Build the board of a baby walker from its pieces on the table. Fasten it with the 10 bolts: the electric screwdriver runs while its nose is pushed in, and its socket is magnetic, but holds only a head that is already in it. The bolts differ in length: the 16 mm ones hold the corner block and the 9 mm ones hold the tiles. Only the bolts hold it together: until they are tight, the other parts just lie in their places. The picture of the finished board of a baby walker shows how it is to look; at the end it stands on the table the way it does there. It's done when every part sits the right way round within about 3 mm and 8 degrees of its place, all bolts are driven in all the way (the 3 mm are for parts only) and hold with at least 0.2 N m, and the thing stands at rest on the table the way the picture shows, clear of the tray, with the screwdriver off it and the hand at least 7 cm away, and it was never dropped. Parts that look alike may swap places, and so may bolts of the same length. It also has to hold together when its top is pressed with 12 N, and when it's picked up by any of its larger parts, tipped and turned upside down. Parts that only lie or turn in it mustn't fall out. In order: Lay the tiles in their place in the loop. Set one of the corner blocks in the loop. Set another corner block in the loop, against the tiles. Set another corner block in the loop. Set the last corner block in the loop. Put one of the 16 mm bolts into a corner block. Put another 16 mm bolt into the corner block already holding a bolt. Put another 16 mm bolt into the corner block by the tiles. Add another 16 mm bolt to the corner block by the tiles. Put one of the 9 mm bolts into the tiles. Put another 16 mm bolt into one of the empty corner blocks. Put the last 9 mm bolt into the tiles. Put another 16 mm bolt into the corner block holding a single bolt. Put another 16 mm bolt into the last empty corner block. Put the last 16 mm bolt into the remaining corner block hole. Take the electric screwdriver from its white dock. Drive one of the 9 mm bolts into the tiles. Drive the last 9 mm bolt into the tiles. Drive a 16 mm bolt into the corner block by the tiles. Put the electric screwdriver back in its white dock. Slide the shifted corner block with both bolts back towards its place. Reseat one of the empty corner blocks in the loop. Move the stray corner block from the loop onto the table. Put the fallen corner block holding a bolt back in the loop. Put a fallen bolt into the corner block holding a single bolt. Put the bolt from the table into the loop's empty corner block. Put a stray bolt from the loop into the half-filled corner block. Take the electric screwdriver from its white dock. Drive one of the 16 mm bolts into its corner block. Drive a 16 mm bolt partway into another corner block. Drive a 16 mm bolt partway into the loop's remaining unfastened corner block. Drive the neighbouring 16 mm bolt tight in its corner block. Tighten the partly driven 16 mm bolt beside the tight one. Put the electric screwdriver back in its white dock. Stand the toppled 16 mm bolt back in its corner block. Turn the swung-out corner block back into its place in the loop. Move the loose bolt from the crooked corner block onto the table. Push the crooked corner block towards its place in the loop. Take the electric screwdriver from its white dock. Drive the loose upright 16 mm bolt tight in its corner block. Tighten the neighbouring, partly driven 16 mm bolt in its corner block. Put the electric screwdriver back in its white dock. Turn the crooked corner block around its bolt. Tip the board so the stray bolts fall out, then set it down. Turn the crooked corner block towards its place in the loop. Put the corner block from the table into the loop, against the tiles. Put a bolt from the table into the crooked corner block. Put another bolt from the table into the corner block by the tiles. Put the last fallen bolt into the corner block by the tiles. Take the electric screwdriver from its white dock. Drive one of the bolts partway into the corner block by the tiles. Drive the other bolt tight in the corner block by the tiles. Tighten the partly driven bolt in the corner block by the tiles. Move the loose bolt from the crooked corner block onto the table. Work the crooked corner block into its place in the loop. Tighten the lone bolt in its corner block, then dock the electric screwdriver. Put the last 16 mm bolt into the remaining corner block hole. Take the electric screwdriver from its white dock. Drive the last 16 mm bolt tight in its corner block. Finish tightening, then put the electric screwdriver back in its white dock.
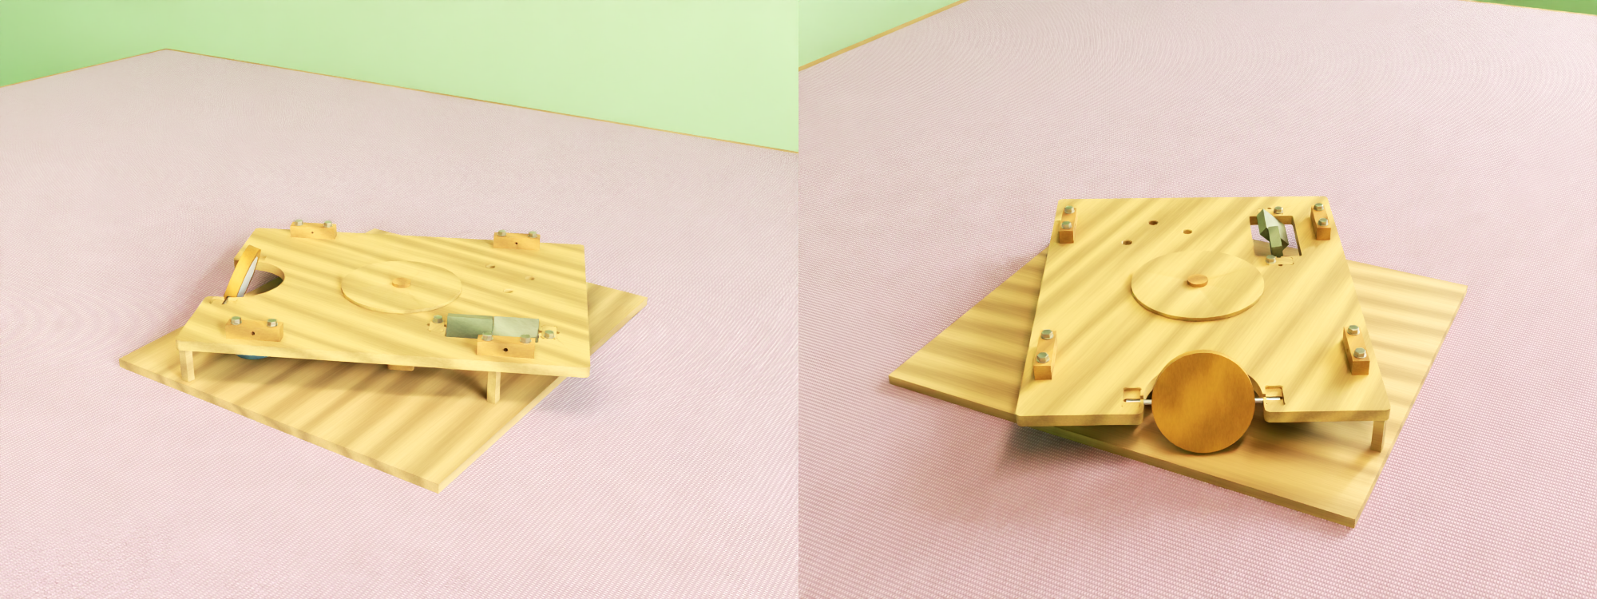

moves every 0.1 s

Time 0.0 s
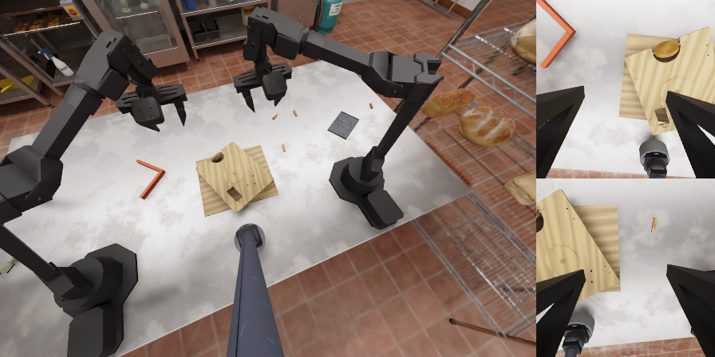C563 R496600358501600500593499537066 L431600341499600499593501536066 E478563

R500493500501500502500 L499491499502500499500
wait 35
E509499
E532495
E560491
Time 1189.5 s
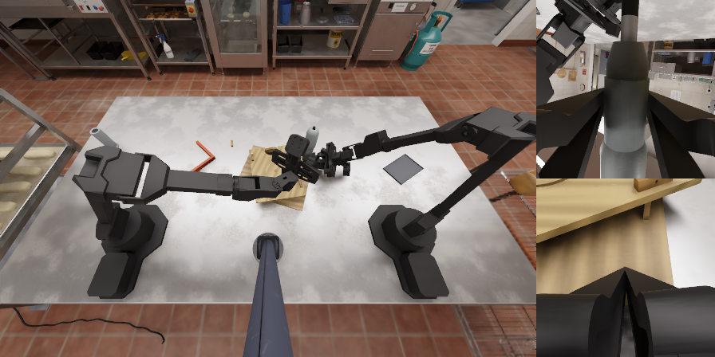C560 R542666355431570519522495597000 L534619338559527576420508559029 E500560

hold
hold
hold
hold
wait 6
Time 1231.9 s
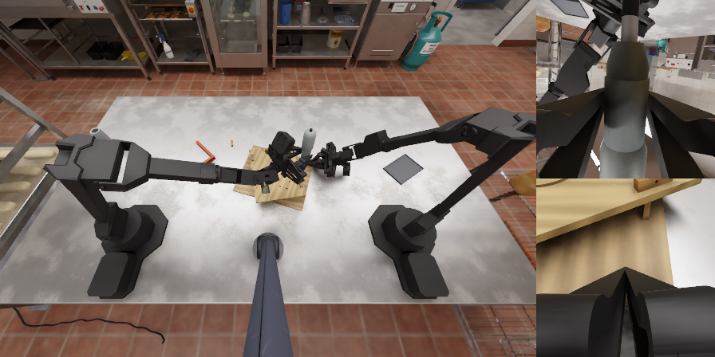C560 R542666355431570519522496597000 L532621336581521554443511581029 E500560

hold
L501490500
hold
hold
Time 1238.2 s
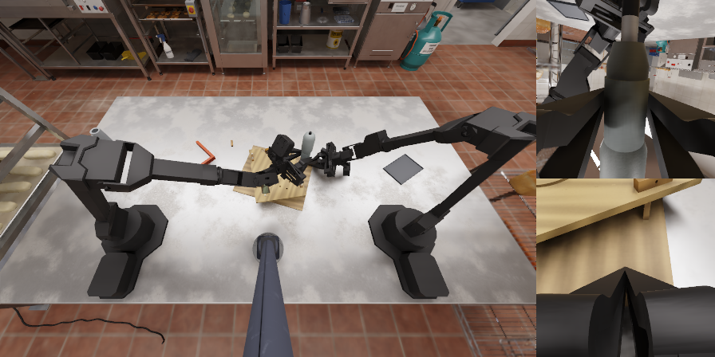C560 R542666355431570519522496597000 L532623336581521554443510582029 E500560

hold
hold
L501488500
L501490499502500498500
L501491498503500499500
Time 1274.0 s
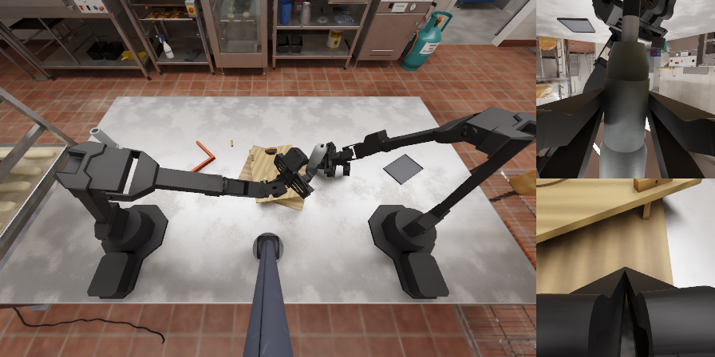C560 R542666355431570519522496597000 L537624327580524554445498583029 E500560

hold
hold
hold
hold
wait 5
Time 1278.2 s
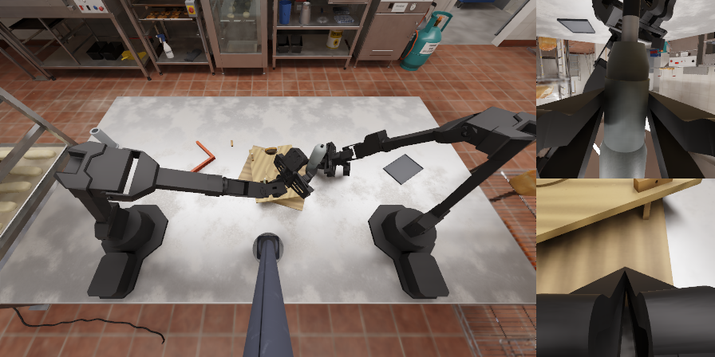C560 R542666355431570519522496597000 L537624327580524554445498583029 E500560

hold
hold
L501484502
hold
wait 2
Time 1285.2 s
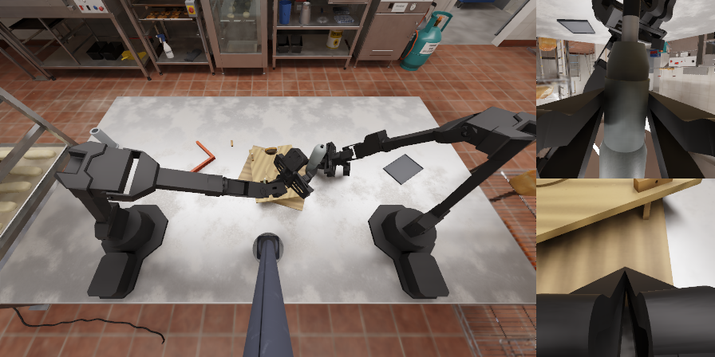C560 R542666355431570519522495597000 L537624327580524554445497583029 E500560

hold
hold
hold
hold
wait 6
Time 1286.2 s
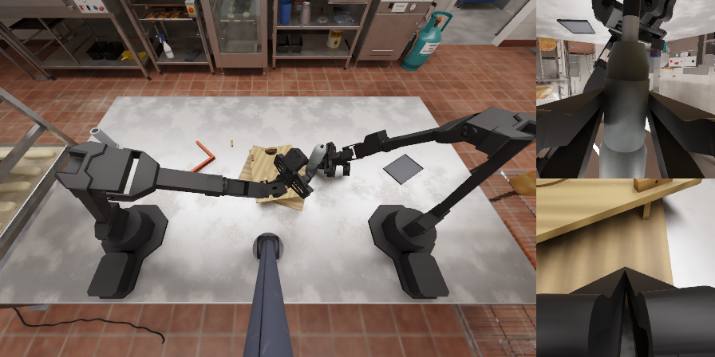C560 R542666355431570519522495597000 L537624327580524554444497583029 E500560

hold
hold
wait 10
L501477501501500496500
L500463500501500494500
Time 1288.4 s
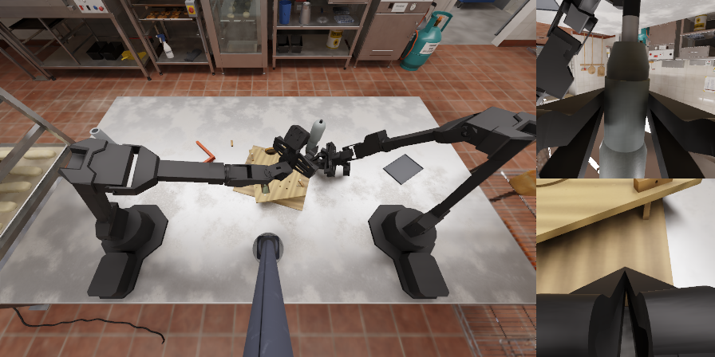C560 R542666355431570519522495597000 L535613342571520568431498572029 E500560

L487475561502480493500
L484476559501481493500
L483478556501482494500
L483479550501483494500
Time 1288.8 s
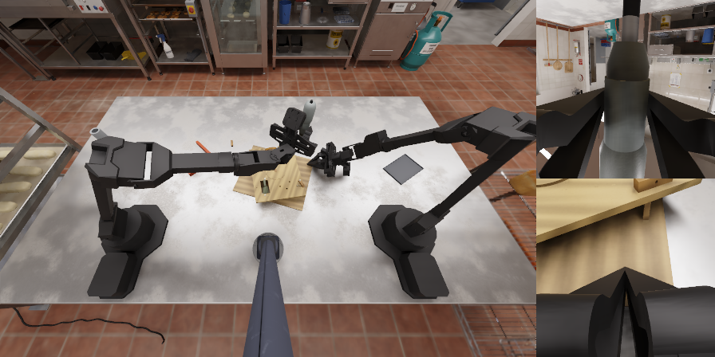C560 R542666355431570519522495597000 L531611361556517581418501557029 E500560

L485482540502486495500
L488486528502490495500
L492492517502494496500
L495497508502497497500
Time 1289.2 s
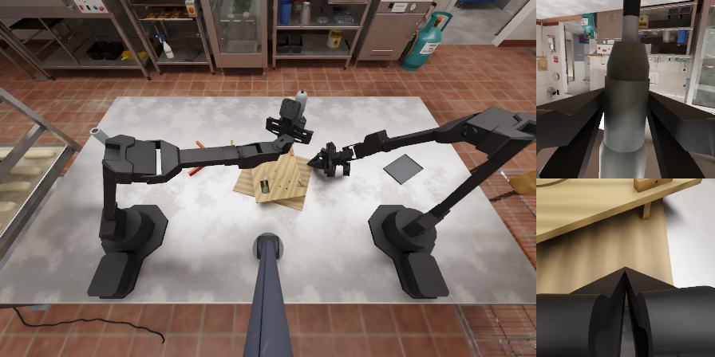C560 R542666355431570519522495597000 L526612372545517588411502545029 E500560

L497498503502498498500
L498496501
hold
hold
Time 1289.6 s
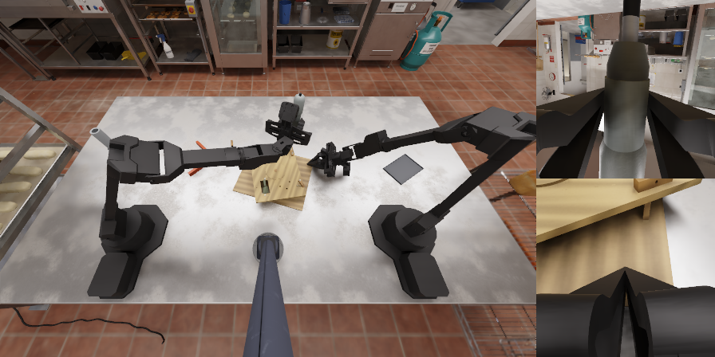C560 R542666355431570519522495597000 L526615373544517588410503544029 E500560

hold
hold
hold
hold
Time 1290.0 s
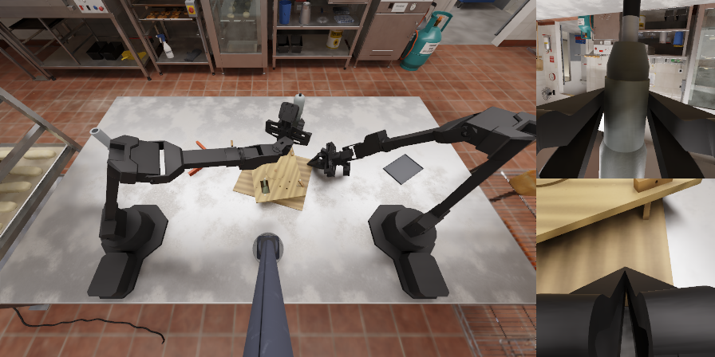C560 R542666355431570519522495597000 L526616373544517588410503544029 E500560

hold
hold
hold
hold
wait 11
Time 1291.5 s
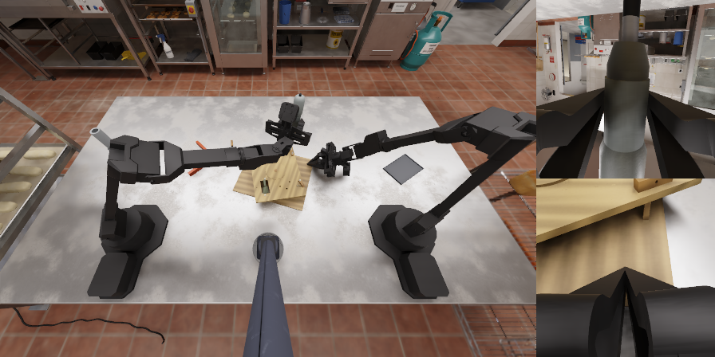C560 R542666355431570519522495597000 L526616373544517588410503544029 E500560

hold
hold
hold
hold
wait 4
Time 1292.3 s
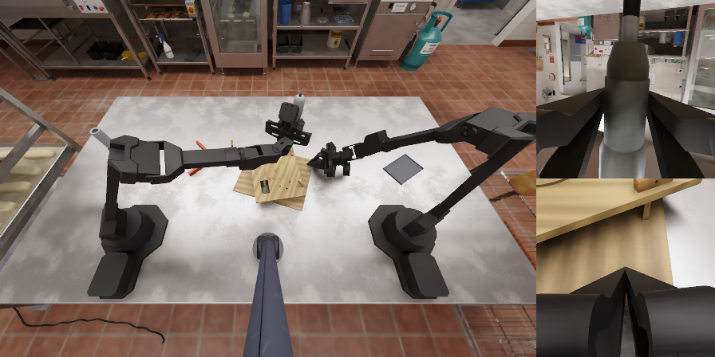C560 R542666355431570519522495597000 L526616373544517588410502544029 E500560

hold
hold
hold
hold
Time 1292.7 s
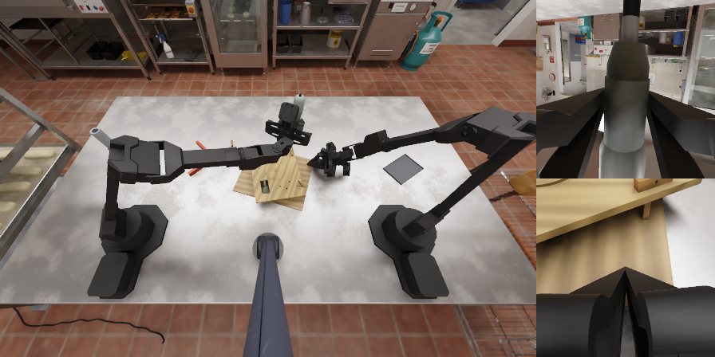C560 R542666355431570519522495597000 L526616373544517588410502544029 E500560

hold
hold
hold
hold
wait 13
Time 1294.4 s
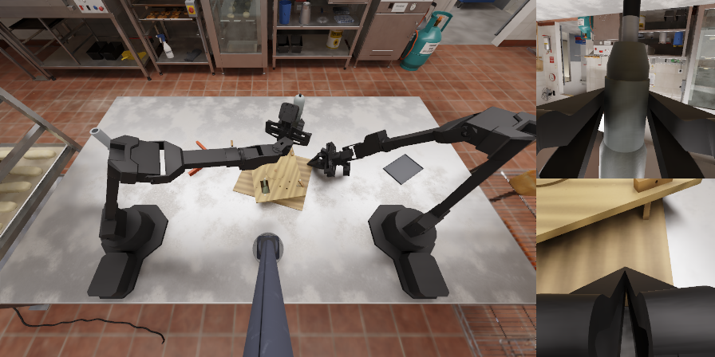C560 R542666355431570519522495597000 L526616373543517588410502544029 E500560

hold
hold
hold
hold
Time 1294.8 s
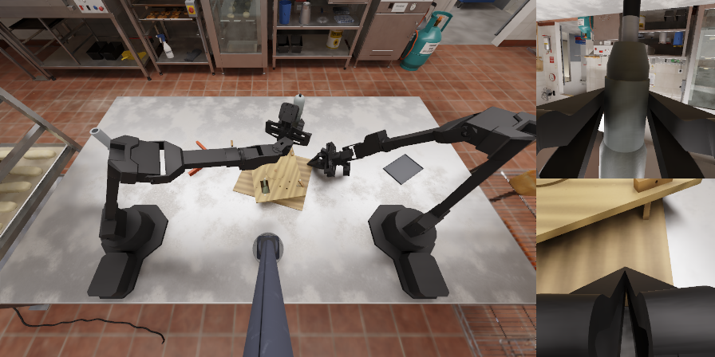C560 R542666355431570519522495597000 L526616373543517588410502544029 E500560

hold
hold
hold
hold
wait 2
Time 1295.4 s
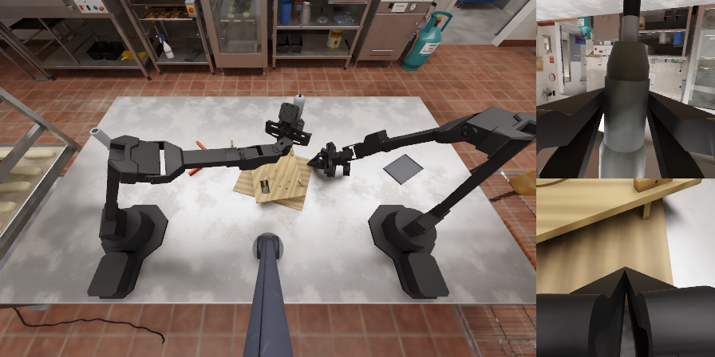C560 R542666355431570519522495597000 L526616373543517588410502544029 E500560

hold
hold
hold
hold
hold
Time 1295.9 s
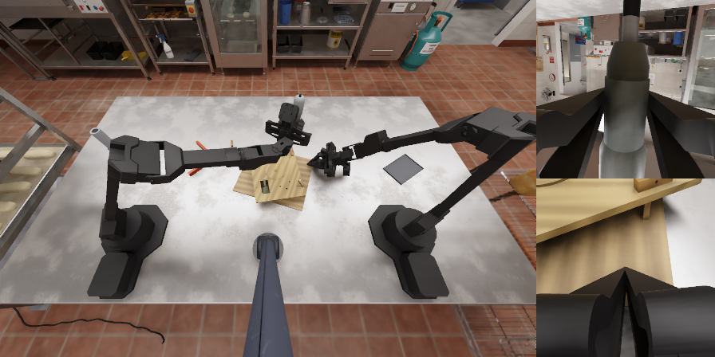C560 R542666355431570519522495597000 L526616373543517588410502544029 E500560

hold
hold
L499482500502500497500
L496474501501501494500
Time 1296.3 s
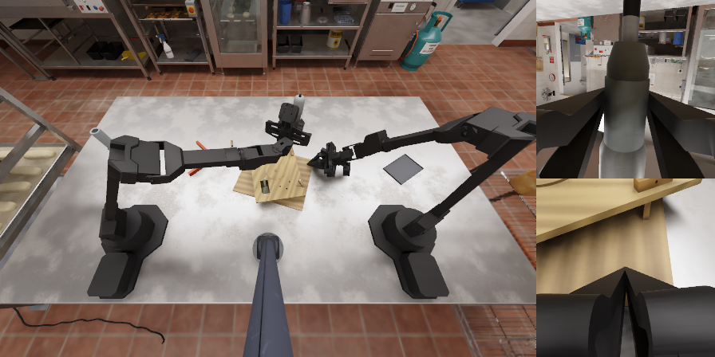C560 R542666355431570519522495597000 L526616373543517588410502544029 E500560

L494469502499501492500
L494467503499501491500
L494467504500500492500
L497475503501500494500
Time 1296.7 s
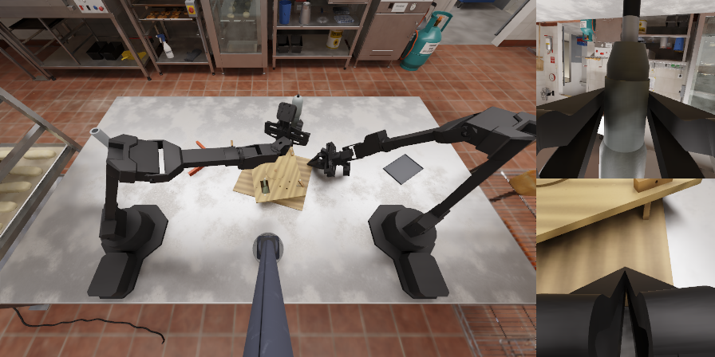C560 R542666355431570519522495597000 L525618373544519587410506544029 E500560

L499484502501500497500
L500486501
L500487501
L500488501
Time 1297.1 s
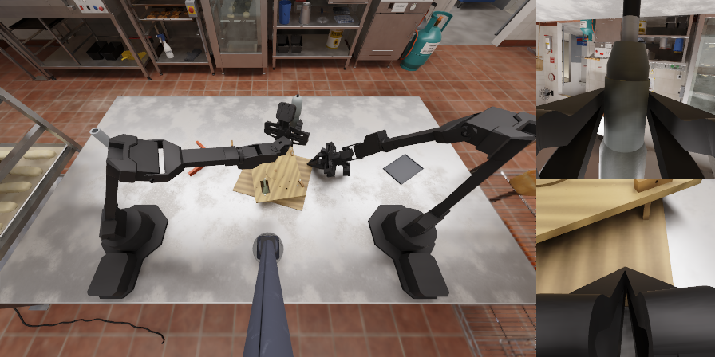C560 R542666355431570519522495597000 L525618373544519587410507544029 E500560

L500490501
L500491501
L500491501
hold
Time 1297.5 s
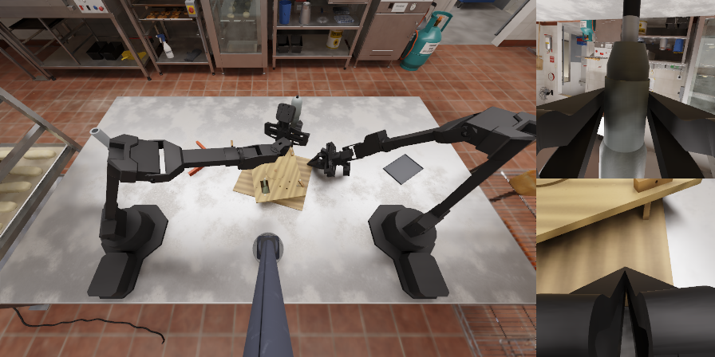C560 R542666355431570519522495597000 L525619373544519587410508544029 E500560

hold
hold
hold
hold
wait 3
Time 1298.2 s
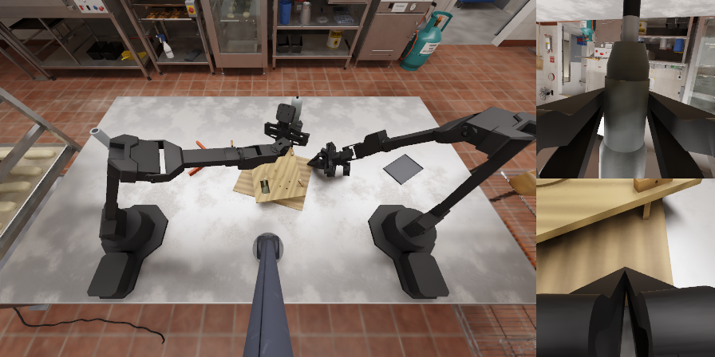C560 R542666355431570519522495597000 L525619373545519587410507544029 E500560

hold
hold
hold
hold
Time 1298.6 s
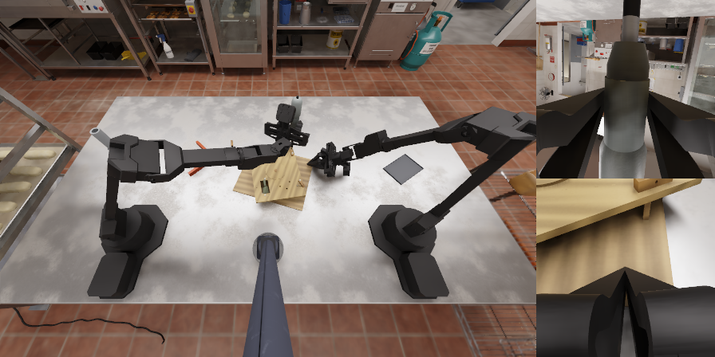C560 R542666355431570519522495597000 L525619373545519587410507544029 E500560

hold
hold
hold
hold
hold
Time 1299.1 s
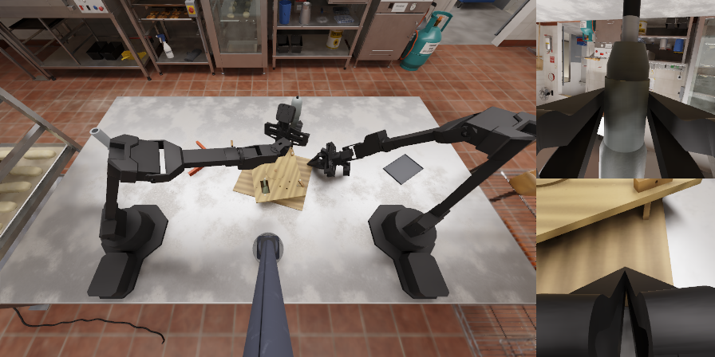C560 R542666355431570519522495597000 L525619373545520587410507544029 E500560

hold
hold
hold
hold
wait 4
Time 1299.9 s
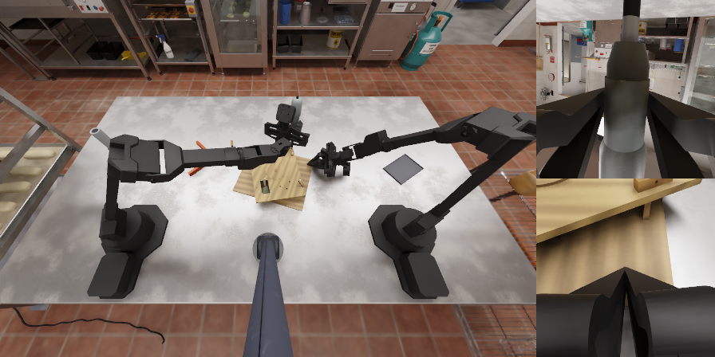C560 R542666355431570519522495597000 L525619373545520587410507544029 E500560

hold
hold
hold
hold
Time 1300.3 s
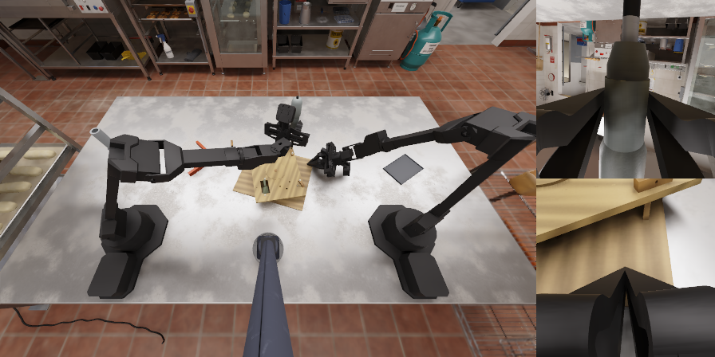C560 R542666355431570519522495597000 L525619373544520587410507544029 E500560

hold
hold
hold
hold
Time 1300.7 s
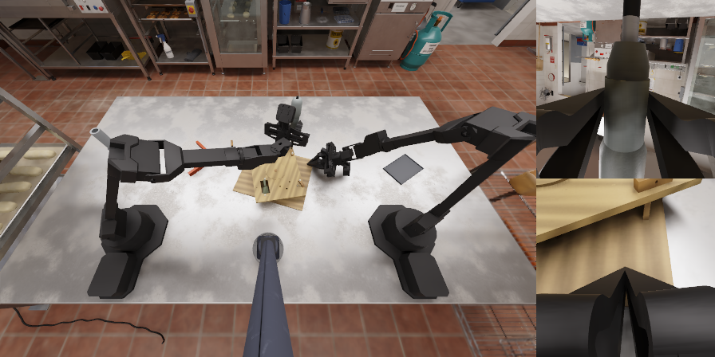C560 R542666355431570519522495597000 L525619373544520587410507544029 E500560

hold
hold
hold
hold
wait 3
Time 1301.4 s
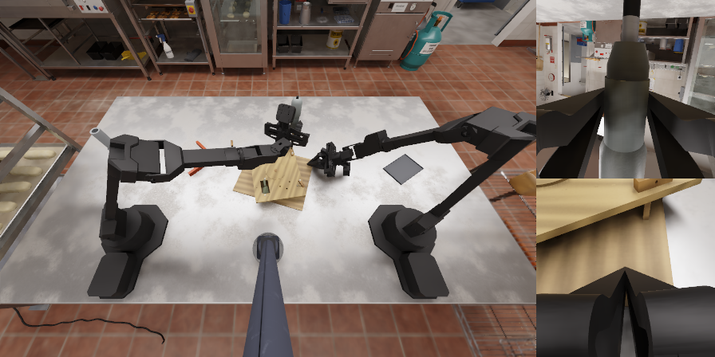C560 R542666355431570519522495597000 L525619373544520587410507544029 E500560

hold
L500487502
L499488502
L499490502
L500491501
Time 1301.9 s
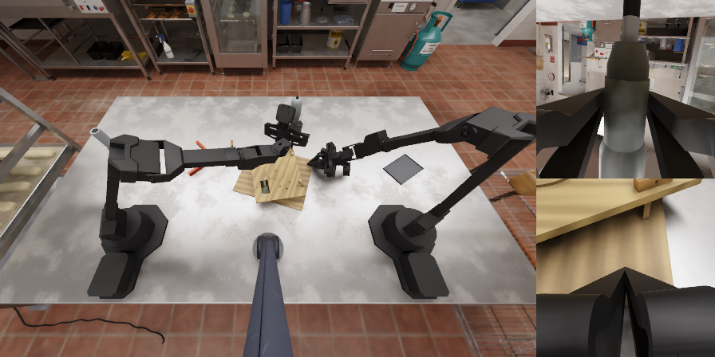C560 R542666355431570519522495597000 L525619373545519587411508544029 E500560

L501491500
L501491500
L501490500
hold
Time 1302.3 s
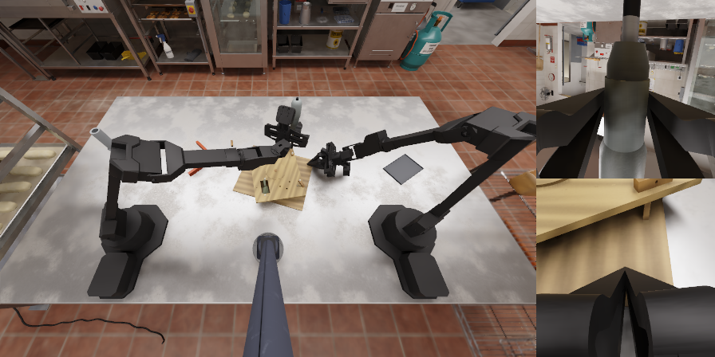C560 R542666355431570519522495597000 L525621373545520587411508544029 E500560

hold
hold
hold
hold
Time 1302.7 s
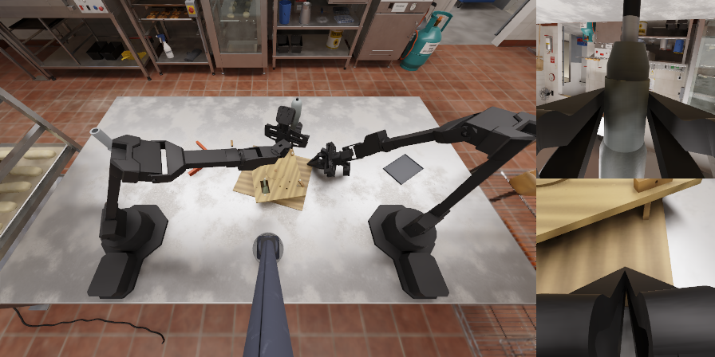C560 R542666355431570519522495597000 L525621373545520587411507544029 E500560

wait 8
L500487501
L499488502
hold
L500488501
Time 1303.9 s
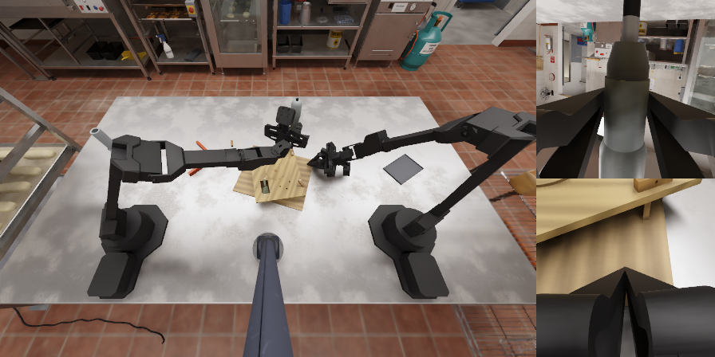C560 R542666355431570519522495597000 L525621373545520587411508544029 E500560

L500488501
hold
hold
L499488501
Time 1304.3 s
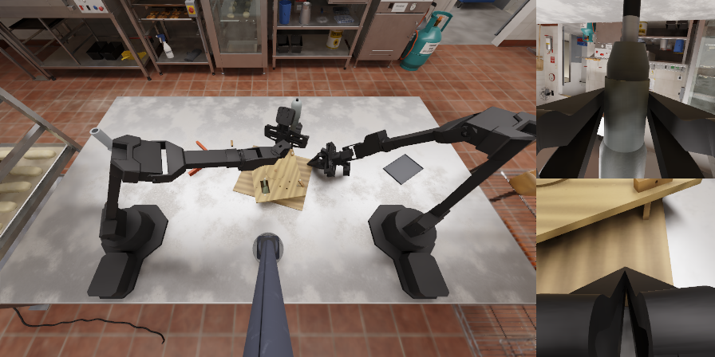C560 R542666355431570519522495597000 L525622373545520587411507544029 E500560

hold
L500489501
hold
L500489501
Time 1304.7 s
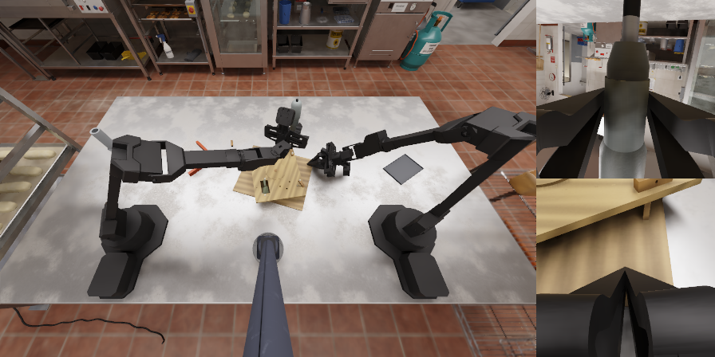C560 R542666355431570519522495597000 L525622373545519587411507544029 E500560

hold
hold
hold
hold
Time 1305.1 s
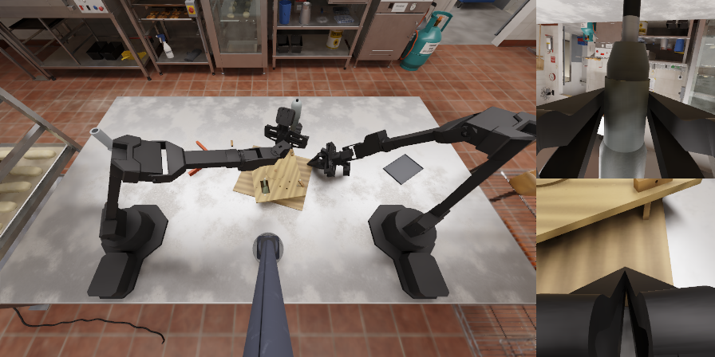C560 R542666355431570519522495597000 L525622373545519587411507544029 E500560

hold
hold
hold
hold
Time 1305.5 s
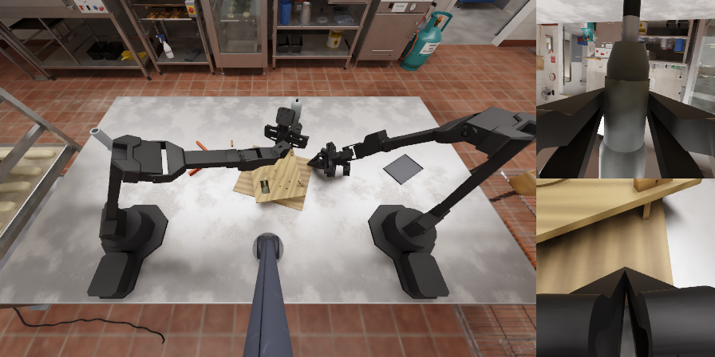C560 R542666355431570519522495597000 L525622373545519587411507544029 E500560

hold
hold
hold
hold
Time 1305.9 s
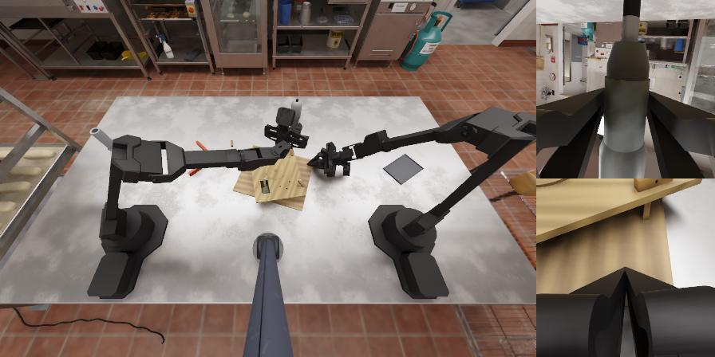C560 R542666355431570519522495597000 L525622373545519587411507544029 E500560

hold
hold
hold
hold
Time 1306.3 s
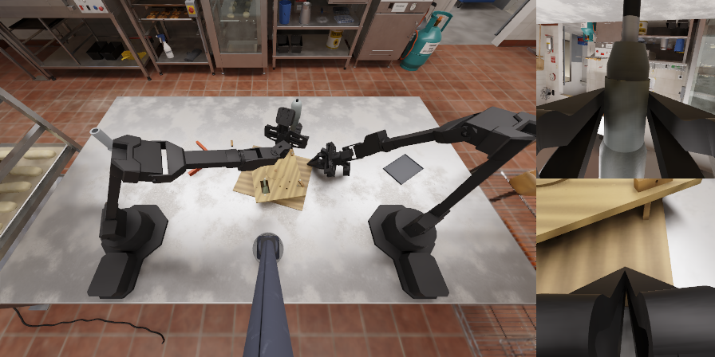C560 R542666355431570519522495597000 L525622373545519587411507544029 E500560

hold
hold
hold
hold
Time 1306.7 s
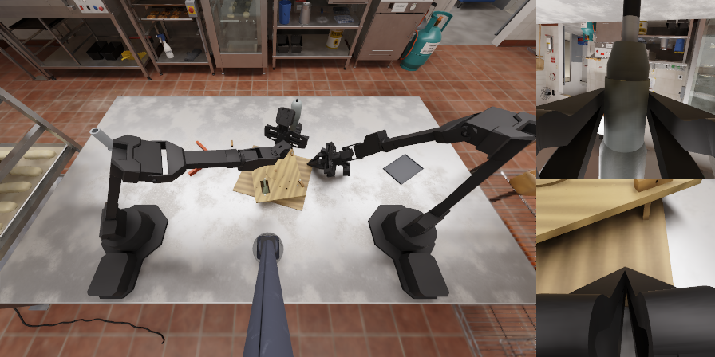C560 R542666355431570519522495597000 L525622373545519587411507544029 E500560

hold
hold
hold
hold
hold
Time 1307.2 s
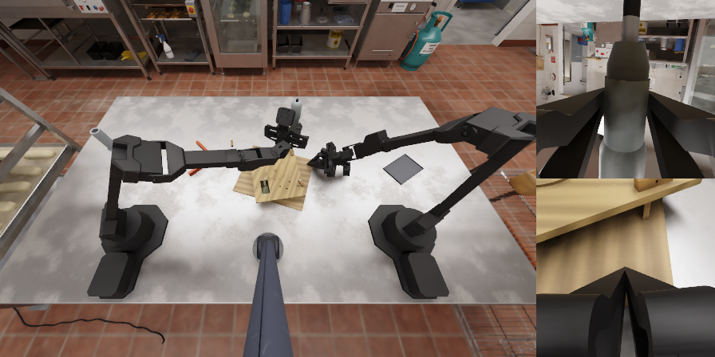C560 R542666355431570519522495597000 L525622373545519587411507544029 E500560

hold
hold
hold
hold
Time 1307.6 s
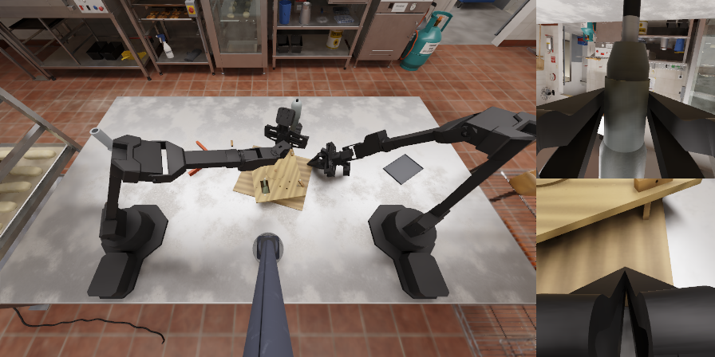C560 R542666355431570519522495597000 L525622373545519587411507544029 E500560

hold
hold
hold
hold
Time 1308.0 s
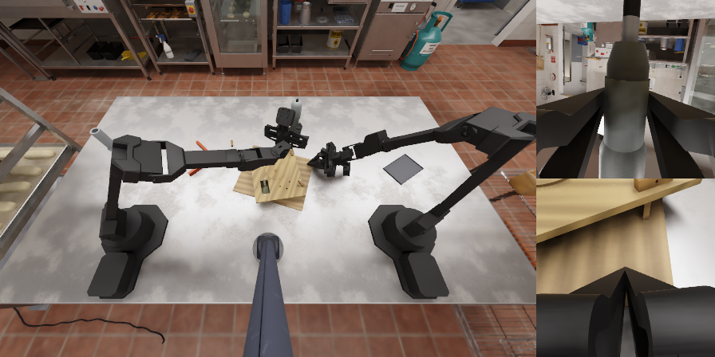C560 R542666355431570519522495597000 L525622373545519587411507544029 E500560

hold
hold
hold
hold
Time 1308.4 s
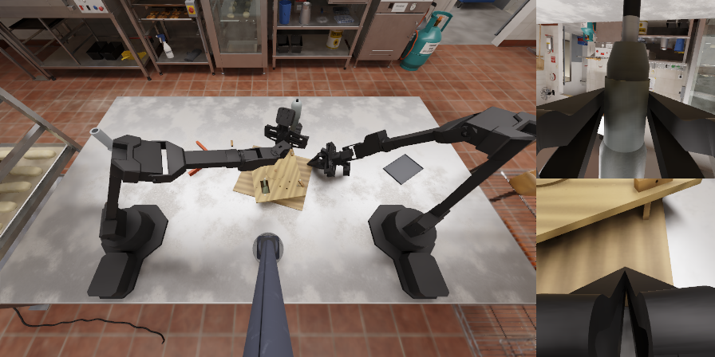C560 R542666355431570519522495597000 L525622373545519587411507544029 E500560

hold
hold
L500489500
hold
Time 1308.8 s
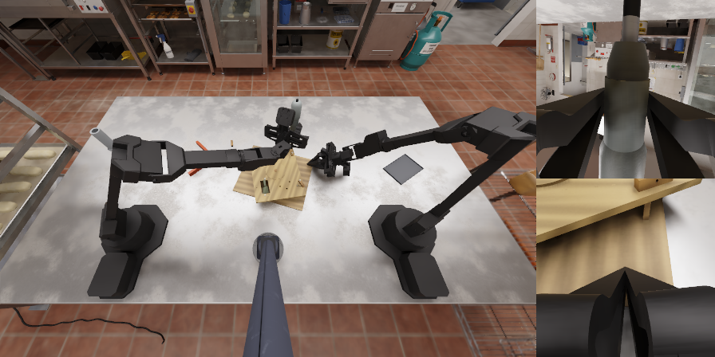C560 R542666355431570519522495597000 L525622373545519587411507544029 E500560

hold
hold
hold
hold
